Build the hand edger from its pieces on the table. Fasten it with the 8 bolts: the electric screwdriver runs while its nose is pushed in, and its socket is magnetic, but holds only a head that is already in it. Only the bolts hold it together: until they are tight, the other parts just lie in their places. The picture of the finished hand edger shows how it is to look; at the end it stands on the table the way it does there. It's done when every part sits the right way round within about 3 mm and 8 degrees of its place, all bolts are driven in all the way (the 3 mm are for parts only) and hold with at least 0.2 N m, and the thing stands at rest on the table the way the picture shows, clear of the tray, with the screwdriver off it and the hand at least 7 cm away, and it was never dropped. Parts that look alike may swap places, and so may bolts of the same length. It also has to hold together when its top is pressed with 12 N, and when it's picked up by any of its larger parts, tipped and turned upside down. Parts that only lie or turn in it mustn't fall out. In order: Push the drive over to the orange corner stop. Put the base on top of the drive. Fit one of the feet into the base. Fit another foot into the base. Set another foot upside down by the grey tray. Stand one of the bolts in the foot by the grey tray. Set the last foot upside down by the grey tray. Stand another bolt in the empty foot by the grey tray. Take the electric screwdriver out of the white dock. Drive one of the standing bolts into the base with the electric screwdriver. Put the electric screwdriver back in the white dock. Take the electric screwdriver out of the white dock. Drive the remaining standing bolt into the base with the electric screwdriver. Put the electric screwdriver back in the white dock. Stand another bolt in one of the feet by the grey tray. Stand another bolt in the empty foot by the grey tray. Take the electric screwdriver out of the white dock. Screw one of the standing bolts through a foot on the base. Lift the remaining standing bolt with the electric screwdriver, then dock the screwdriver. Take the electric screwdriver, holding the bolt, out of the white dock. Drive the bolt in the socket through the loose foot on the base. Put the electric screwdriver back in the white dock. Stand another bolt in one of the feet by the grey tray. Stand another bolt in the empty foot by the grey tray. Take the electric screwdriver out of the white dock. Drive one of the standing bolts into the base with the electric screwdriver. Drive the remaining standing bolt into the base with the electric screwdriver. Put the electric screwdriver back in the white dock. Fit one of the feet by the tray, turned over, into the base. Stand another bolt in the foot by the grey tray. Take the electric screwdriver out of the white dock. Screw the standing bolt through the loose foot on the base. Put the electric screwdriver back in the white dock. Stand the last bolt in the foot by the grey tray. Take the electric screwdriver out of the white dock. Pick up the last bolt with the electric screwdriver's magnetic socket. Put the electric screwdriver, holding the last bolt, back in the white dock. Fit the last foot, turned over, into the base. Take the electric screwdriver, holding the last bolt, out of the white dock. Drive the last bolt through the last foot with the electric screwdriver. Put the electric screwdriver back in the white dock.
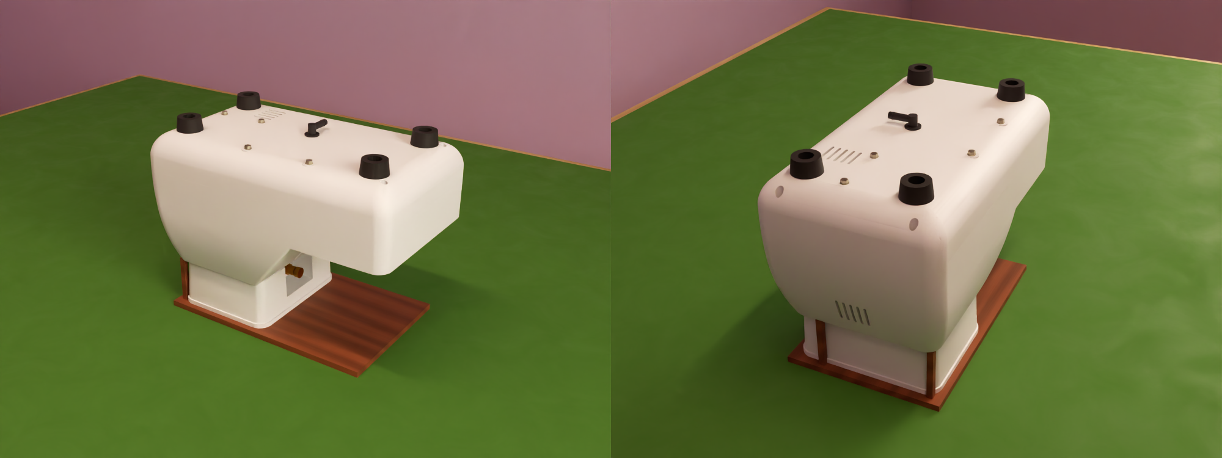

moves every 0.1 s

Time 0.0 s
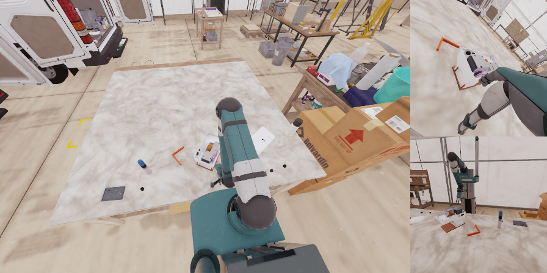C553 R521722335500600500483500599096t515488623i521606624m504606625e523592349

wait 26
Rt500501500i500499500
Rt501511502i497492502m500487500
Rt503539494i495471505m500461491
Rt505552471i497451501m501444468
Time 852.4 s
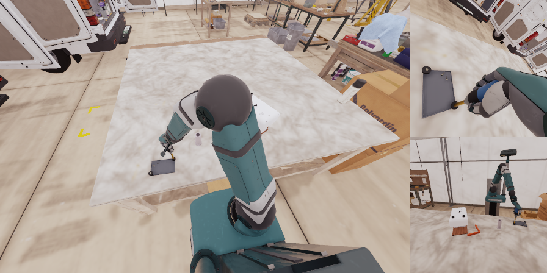C553 R450665351508600499425507566028t515525624i523568625m505568625e508541298

R501503500
R501504500
hold
R501504500
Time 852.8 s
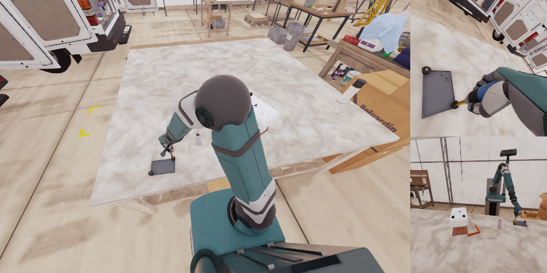C553 R449665352507600499425506566028t514525624i523568625m505568625e507541298

hold
R501504500
R501504500
hold
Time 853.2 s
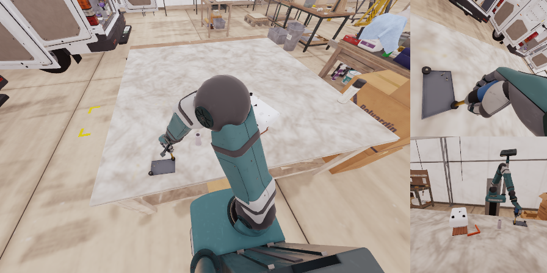C553 R449666352507600499425506566028t514525624i523568625m505568625e507541298

R502504499
hold
R502505500
hold
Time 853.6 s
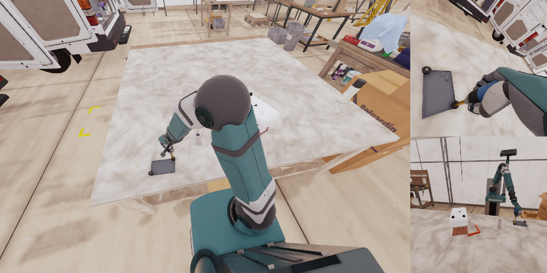C553 R449666352507600499425506566028t514525624i523568625m505568625e507542298

R502504500
R502504501
R502505501
R501505500
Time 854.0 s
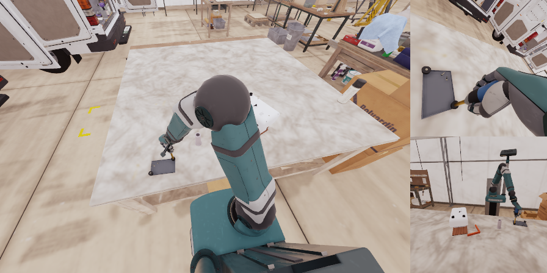C553 R449666352507600499425506566028t514525624i524568625m505568625e507542298

hold
hold
hold
hold
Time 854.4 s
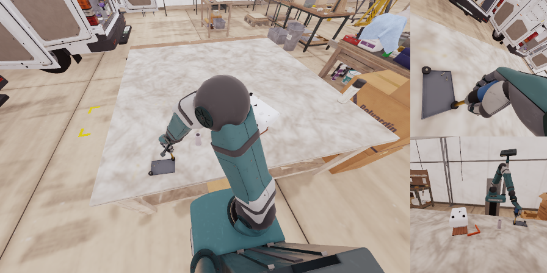C553 R449666352507600499425506566028t514525624i523568625m505568625e507542298

hold
hold
hold
hold
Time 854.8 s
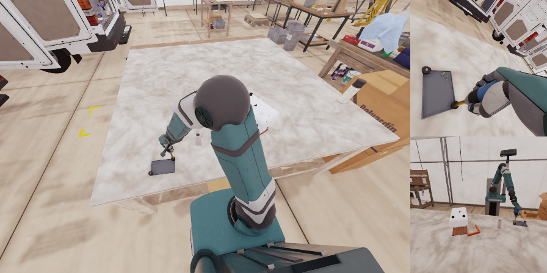C553 R449666352507600499425506566028t514525624i523568625m505568625e507542298

hold
Rm501487495
hold
hold
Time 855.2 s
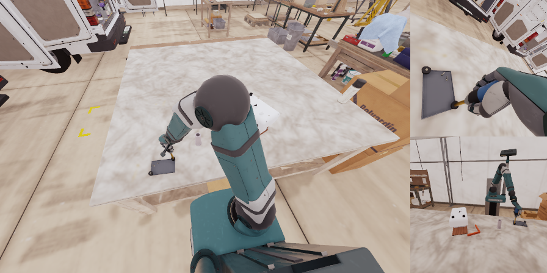C553 R449666352507600499425506566028t514525624i524568625m507568625e507542298

hold
hold
R501501499t504530489
R501498499
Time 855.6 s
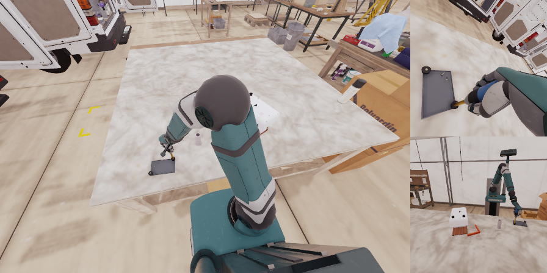C553 R449666352507600499425506566028t514525624i524568625m507568625e507541298

R502496500
R502495500
R501492501500500500500t504530489
R501490501
